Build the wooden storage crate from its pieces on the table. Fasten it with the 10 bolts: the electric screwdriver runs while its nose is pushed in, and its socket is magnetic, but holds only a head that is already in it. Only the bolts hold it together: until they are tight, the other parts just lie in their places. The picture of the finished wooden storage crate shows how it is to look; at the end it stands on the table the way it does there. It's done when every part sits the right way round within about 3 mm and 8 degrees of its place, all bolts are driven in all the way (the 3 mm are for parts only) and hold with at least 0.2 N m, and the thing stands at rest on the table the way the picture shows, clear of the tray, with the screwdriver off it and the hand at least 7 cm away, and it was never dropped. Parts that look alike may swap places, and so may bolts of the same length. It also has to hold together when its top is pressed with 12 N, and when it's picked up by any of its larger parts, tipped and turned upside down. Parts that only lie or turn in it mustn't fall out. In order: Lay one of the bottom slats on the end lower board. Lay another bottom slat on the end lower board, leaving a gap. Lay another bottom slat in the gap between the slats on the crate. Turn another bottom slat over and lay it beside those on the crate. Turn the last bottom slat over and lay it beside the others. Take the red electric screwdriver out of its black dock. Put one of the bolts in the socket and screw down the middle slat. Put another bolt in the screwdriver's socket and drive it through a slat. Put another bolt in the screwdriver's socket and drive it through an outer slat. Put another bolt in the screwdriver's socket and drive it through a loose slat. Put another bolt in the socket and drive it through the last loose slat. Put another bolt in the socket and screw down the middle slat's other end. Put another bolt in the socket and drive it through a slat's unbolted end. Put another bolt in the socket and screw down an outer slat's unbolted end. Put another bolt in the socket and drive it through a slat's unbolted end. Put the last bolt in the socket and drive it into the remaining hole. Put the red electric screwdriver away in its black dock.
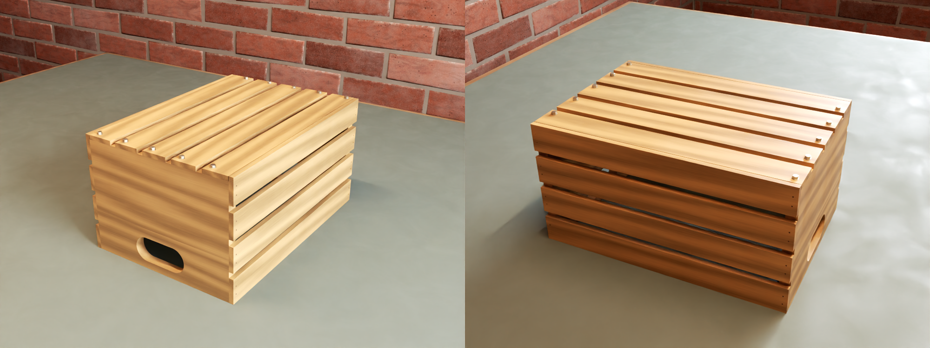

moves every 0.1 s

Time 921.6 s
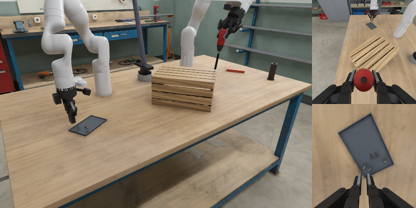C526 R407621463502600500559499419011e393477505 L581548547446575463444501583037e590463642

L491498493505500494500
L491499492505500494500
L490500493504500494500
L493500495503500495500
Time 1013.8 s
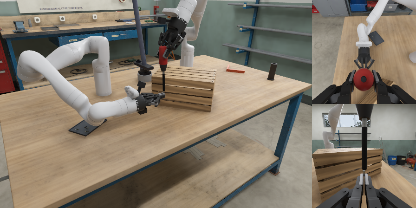C526 R504606491583499556556500417003e375564466 L504558492455583468444501583037e563478592

L500502500
L500504500e504502498
R500500500 L500506500
L500506501
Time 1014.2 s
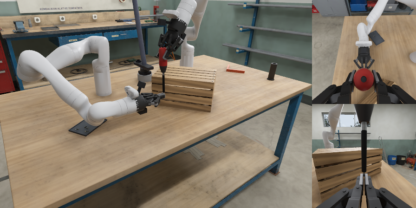C526 R504606491583500556556500417003e375564466 L504560492454583468444501583037e564479591

L500506501
hold
L500502500
hold
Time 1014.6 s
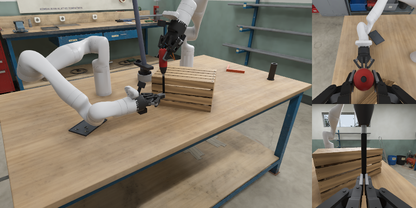C526 R504606491583500556556500417003e375564466 L504561492455583468444501583037e564479591

R500499500501500500490
hold
hold
R500498500500500499500 L500501500
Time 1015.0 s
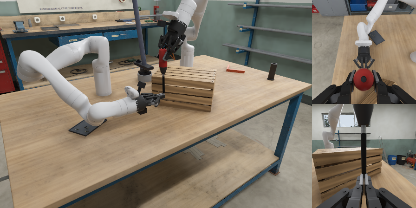C526 R504606491583499556556500417002e375564466 L504561492455583468444501583037e564479591

hold
hold
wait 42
R500500500500500500514
R500500500500500500513
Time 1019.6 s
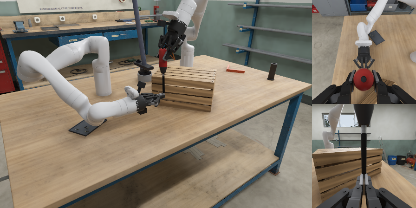C526 R504606491583499556556500417006e375564466 L504561492454583468444501583037e564479591

hold
R500499501
hold
hold
